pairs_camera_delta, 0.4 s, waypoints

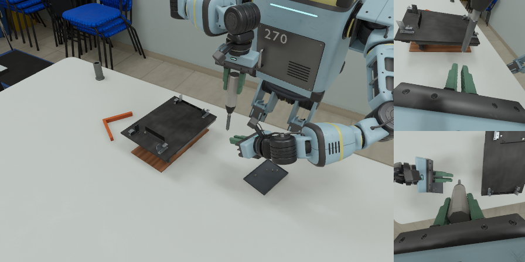R 109 -132 869, -3 74 67, -88 -34 34, 33. L 129 29 969, -53 -10 84, 81 -38 46, 9. Base. Camera 826, 3 -74 -67

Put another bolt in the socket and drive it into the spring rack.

R: position x=-8 y=-10 z=+11 grip=-32 | L: position x=+5 y=+7 z=+3 rotation rx=-7.7 ry=+1.2 rz=+4.1 grip=+1 | base forward=+0 left=+0 turn_left=+0.0
